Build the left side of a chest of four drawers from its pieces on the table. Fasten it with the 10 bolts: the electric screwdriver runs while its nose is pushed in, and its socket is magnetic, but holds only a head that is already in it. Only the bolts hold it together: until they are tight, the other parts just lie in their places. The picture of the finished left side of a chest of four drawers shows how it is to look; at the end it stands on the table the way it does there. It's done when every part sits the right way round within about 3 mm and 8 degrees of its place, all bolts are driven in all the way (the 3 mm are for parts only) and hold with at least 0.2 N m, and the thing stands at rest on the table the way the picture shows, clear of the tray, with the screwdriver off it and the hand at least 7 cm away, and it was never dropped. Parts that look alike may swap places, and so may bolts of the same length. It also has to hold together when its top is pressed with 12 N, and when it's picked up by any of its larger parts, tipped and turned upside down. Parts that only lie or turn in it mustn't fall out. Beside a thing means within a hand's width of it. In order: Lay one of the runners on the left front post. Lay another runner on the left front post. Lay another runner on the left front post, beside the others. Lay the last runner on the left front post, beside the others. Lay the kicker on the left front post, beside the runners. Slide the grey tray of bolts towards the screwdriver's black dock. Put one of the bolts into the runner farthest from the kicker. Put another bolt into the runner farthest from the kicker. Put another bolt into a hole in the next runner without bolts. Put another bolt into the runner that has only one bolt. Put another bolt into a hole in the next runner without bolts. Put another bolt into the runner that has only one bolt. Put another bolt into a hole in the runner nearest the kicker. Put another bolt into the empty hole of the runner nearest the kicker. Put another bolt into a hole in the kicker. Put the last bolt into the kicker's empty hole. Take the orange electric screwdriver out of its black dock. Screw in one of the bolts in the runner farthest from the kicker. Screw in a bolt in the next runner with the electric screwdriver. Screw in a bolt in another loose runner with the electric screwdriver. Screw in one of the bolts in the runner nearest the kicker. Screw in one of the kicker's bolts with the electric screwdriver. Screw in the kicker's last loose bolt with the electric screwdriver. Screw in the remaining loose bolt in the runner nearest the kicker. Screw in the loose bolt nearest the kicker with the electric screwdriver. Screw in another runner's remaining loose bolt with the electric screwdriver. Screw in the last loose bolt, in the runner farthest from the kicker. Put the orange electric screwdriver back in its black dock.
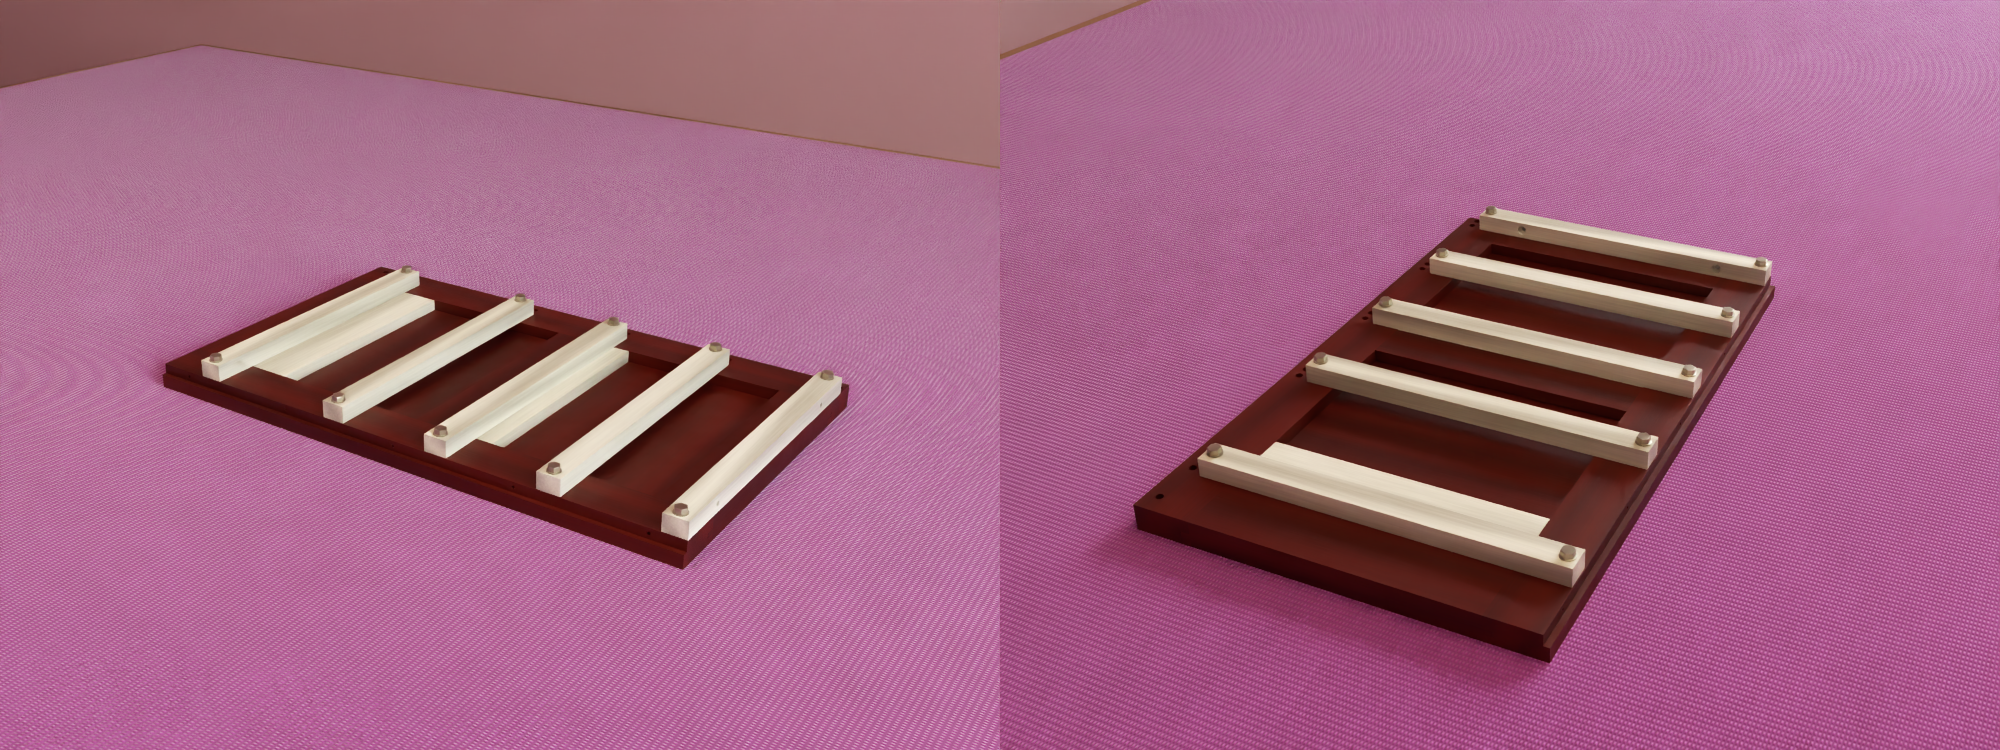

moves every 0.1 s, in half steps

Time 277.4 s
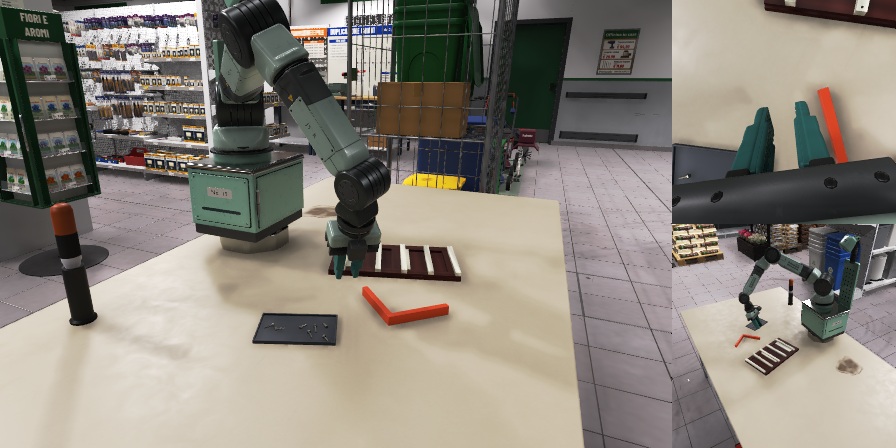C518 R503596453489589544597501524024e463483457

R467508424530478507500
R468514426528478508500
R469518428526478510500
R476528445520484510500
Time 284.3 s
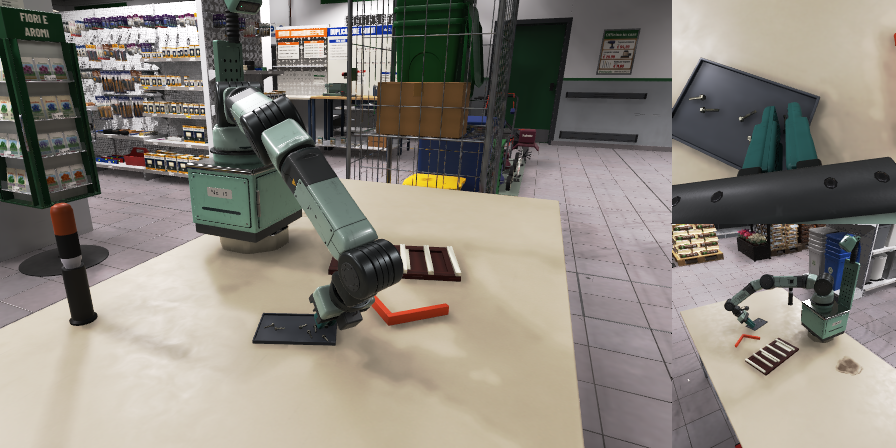C518 R493609432469573561589499546011e471523453

hold
hold
hold
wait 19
R501498502
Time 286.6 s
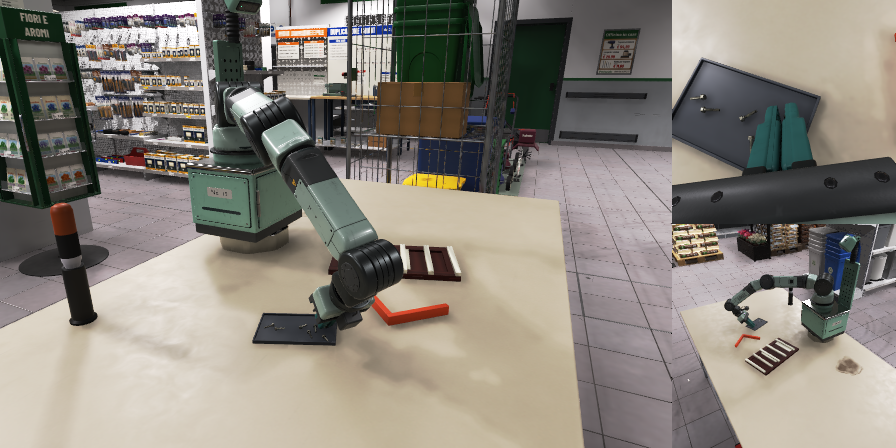C518 R493609432469573561589500546006e471523453

R501486502499498498500
R501470502497494497500e487458494
R503462503489486493500
R505466509482480491500
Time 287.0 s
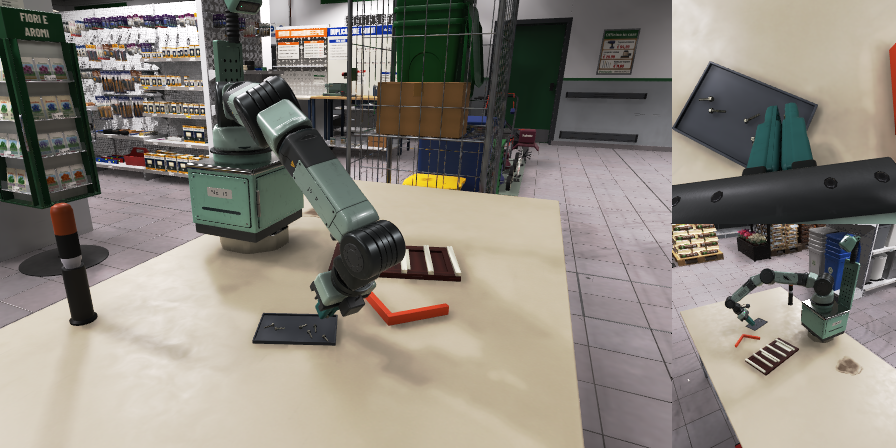C518 R493603433467577555585499552006e469515452

R507470517479476488500
R509474522479474486500
R512480525480472483500
R515482529480472483500
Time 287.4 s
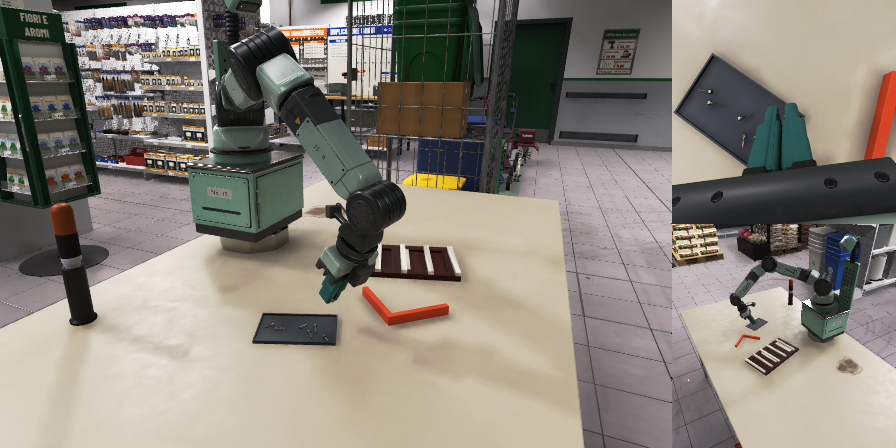C518 R495599438467588536574500568006e467495454

R516486531482474483500
R519490534481472481500
R519494534483472480500
R521494533484472478500e492450519
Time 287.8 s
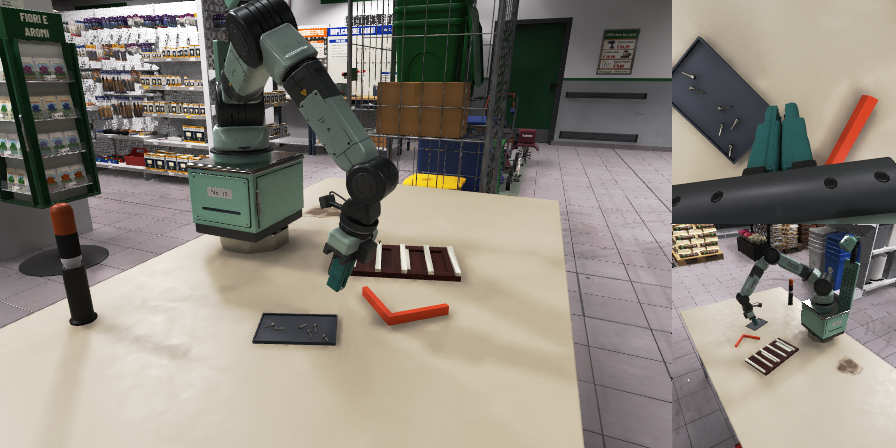C518 R499597444475595517559501581006e466481459

R520494531484474478500
R521494533486474477500
R522496535489474478500
R522496535488472476500
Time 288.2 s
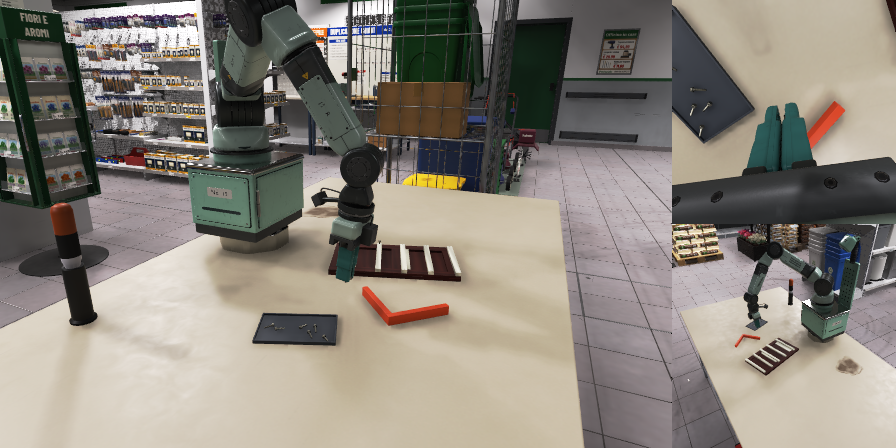C518 R503596452489599504542501591006e465472464

R524496534488472476500
R522496537490474476500
R523498539492474475500
R523498539494474475500
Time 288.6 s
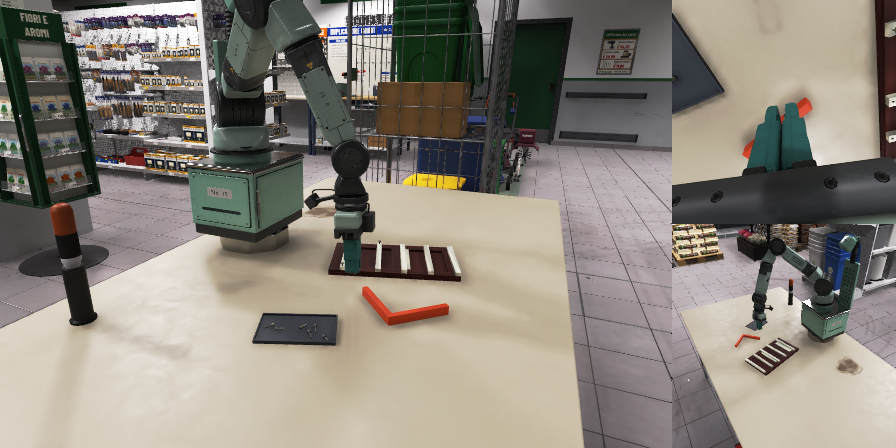C518 R508595458504600497526502597006e468465469

R523498539496472474500
R522500541496472474500
R522502543498474475500
R524498543498474475500
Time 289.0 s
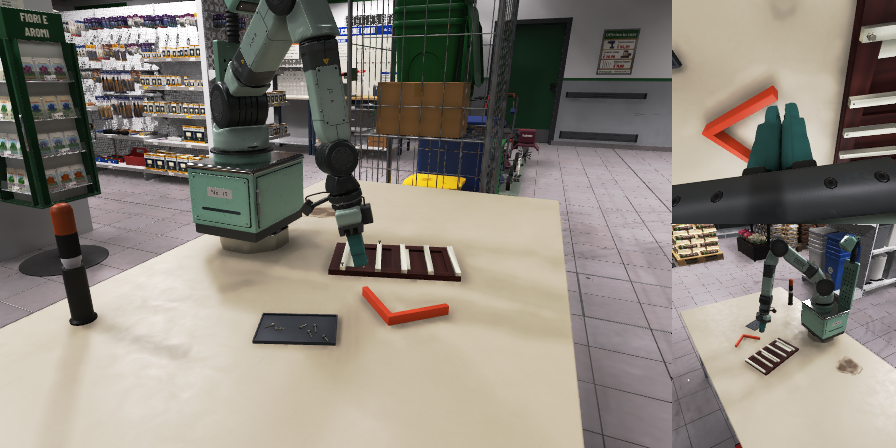C518 R513595468525597497504502600006e480460481

R523498541500474473500
R525498538500474473500e540510525
R522502541502474474500
R520504544502474474500
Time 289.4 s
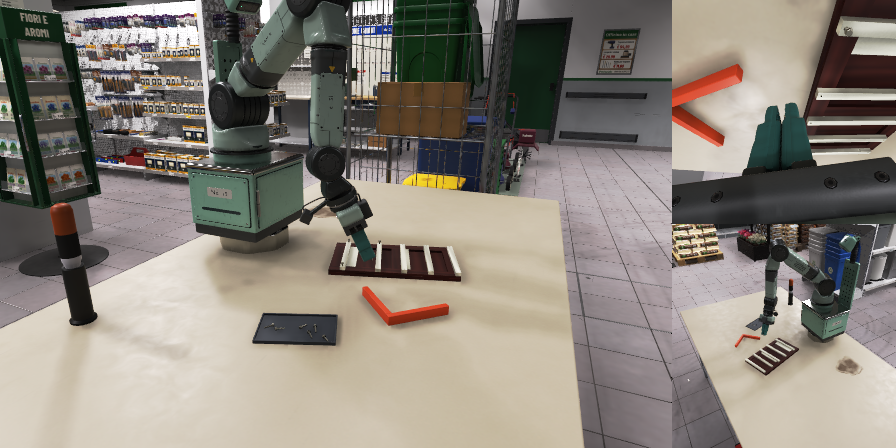C518 R518595477543590504486502599006e490461488

R520506544504474473500
R518510543507474475500
R517518539509474474500
R512526532507476477500
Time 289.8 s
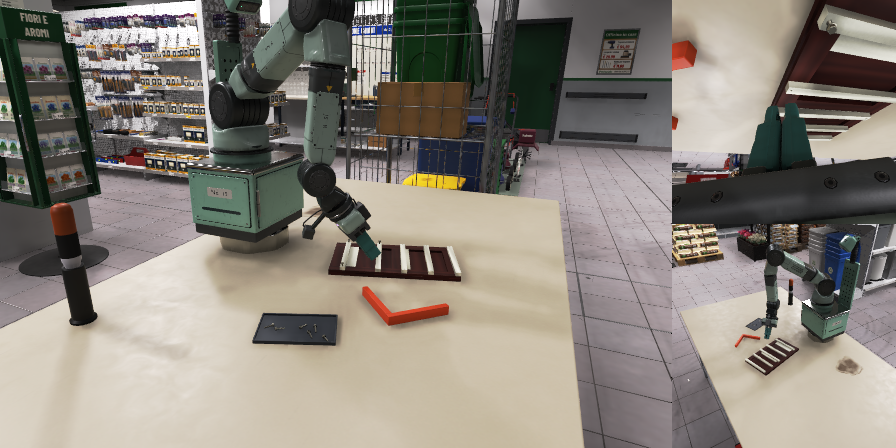C518 R521597484556581515470503595006e492468483

R509532520506484486500
R502532508502492493500
R503522501501498497500
hold
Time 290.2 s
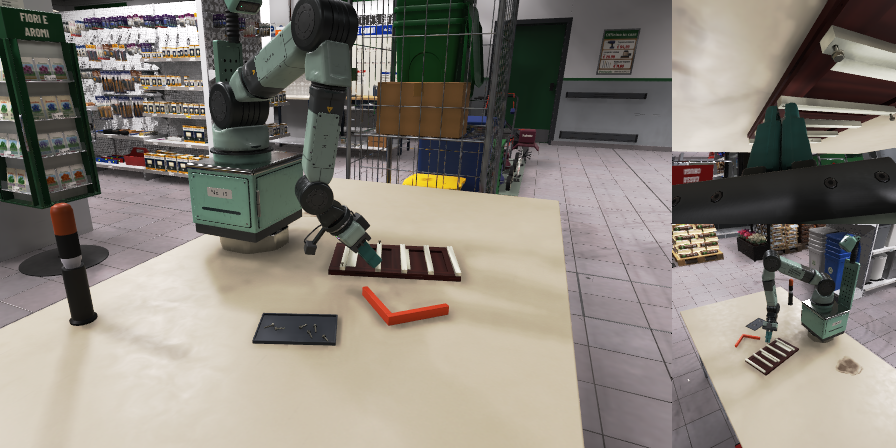C518 R522603487560577522463503593006e493477478

hold
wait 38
R497500499
R497502499
R496506499
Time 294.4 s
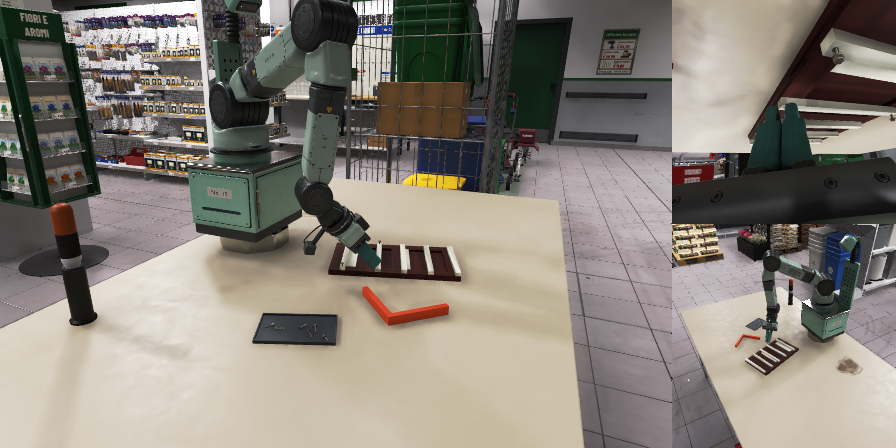C518 R522604487560577522463503593006e493477477

R498506501
R498506501
R500506500
R500506500
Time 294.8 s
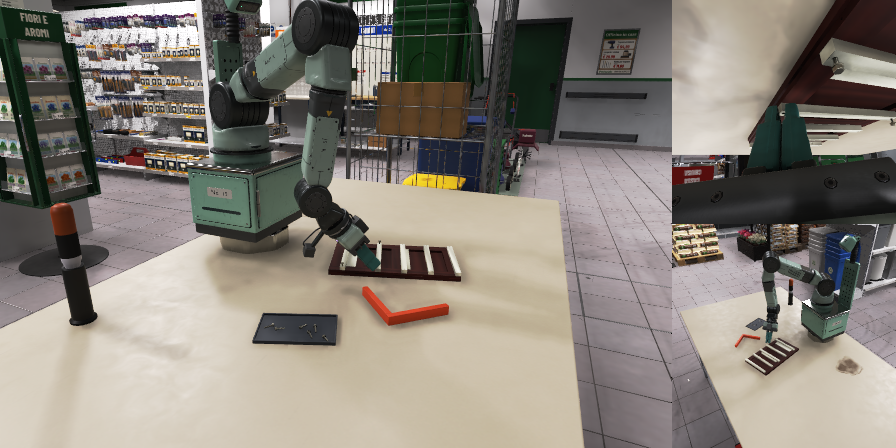C518 R522605487560577522463503593006e493479477

R500504500
R500504500
R500504500
R500506500
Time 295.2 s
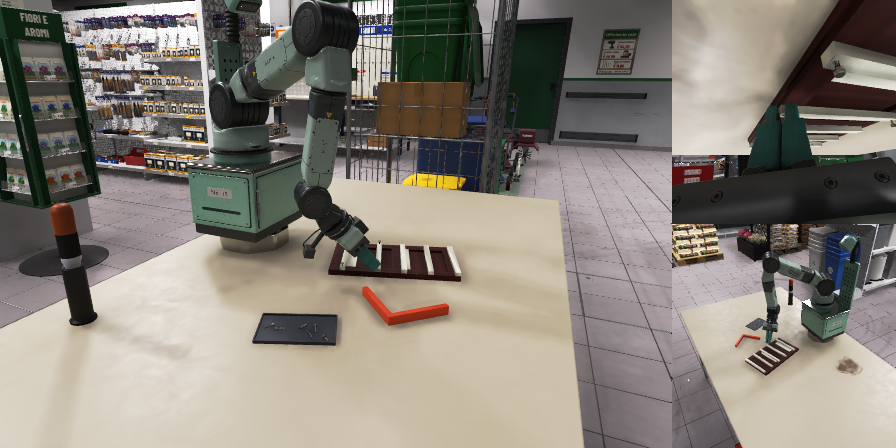C518 R522606487560577522463503593006e493479477

R500500500
hold
hold
hold
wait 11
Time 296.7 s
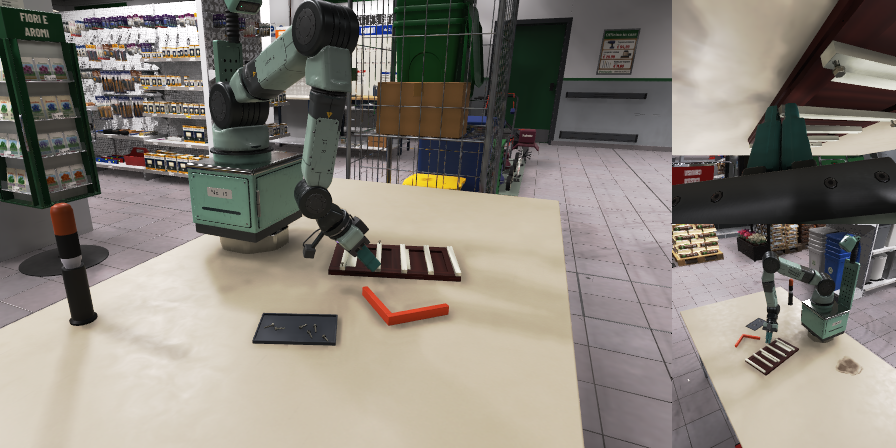C518 R522606487560577522463503593006e493479477

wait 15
R502500499
R502502499
hold
R501504502
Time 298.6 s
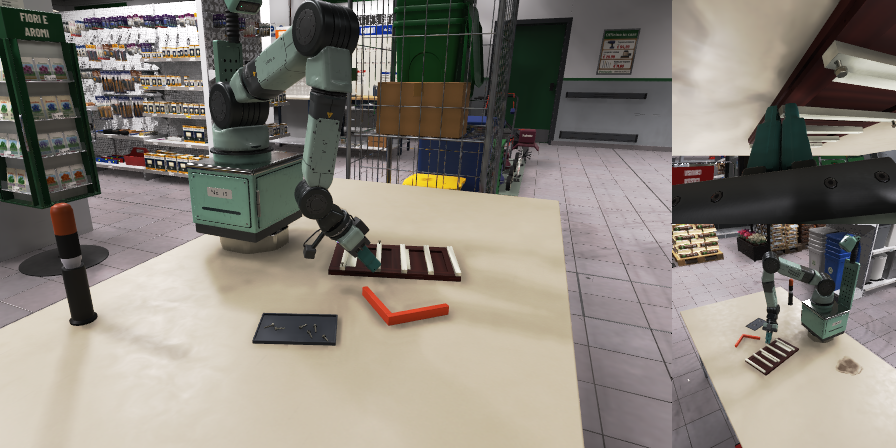C518 R522606487560577522463503593006e494479477

R500504500
R498504501
R498504501
hold
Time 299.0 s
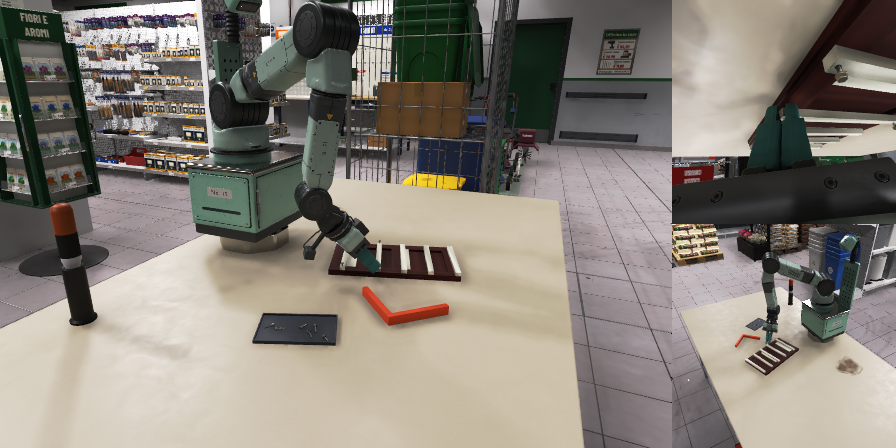C518 R522607487560577522463503593006e494480476

hold
R500500500
hold
hold
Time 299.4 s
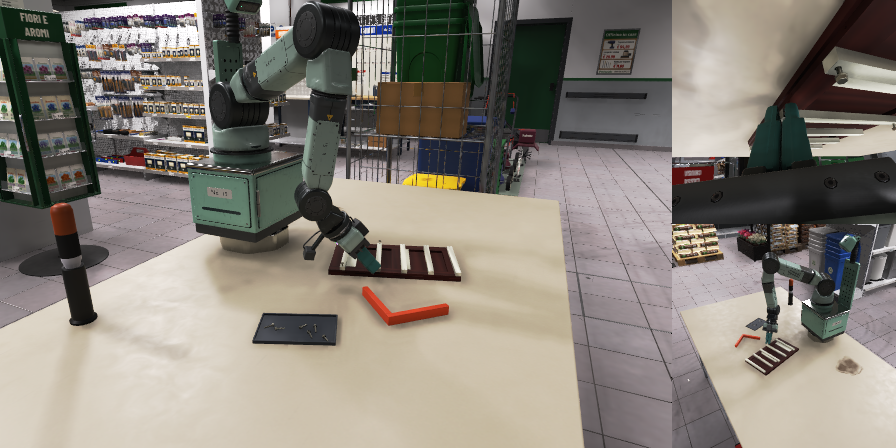C518 R522607487560577522463503593006e494480476

hold
hold
hold
hold
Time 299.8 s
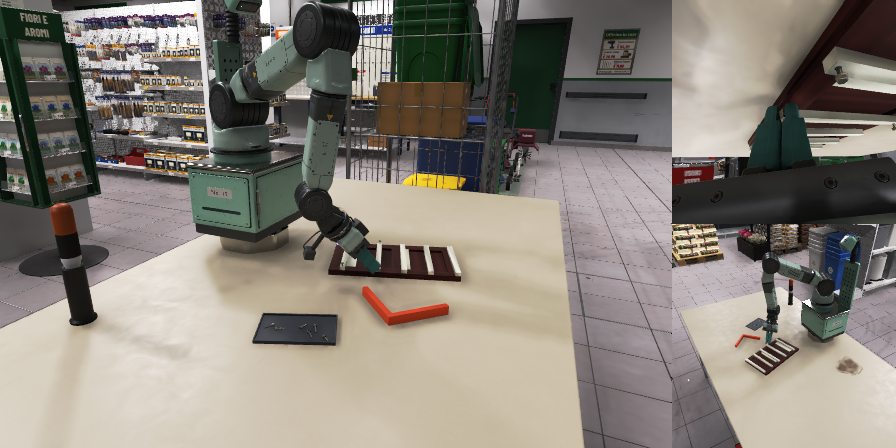C518 R522607487560577522463503593006e494480476

hold
hold
hold
hold
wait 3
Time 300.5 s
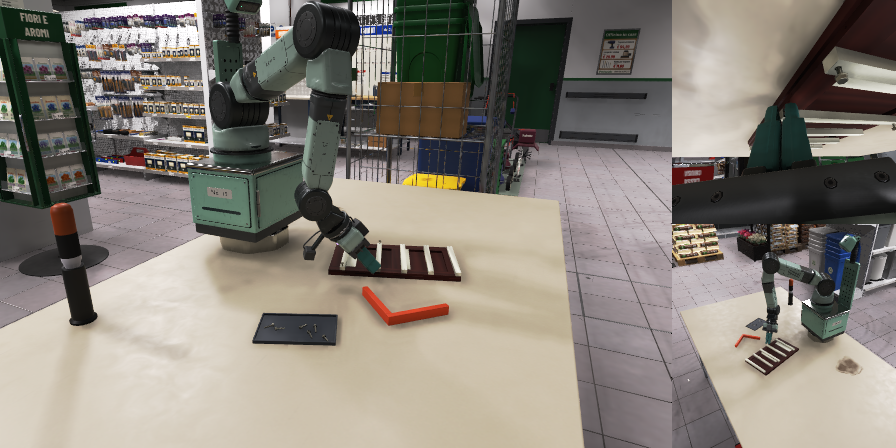C518 R522607487560577522463503593006e494480476

hold
hold
hold
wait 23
R500500500500500500515
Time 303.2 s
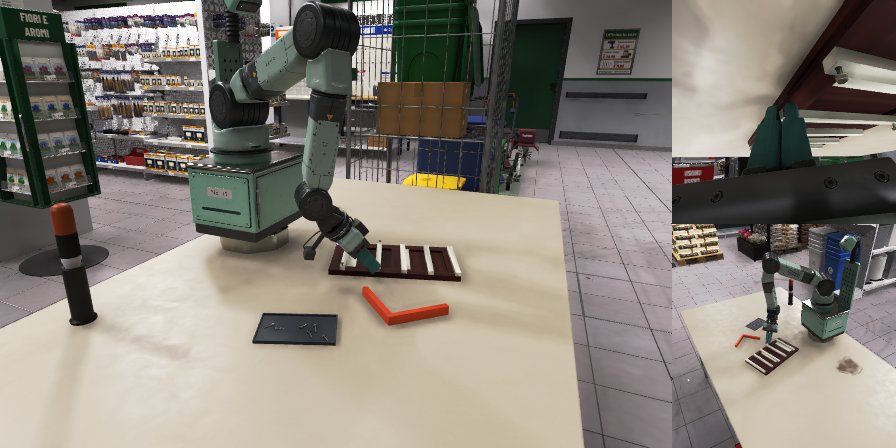C518 R522607487560577522463503593006e494480476

R500500500500500500508
hold
hold
R500496500
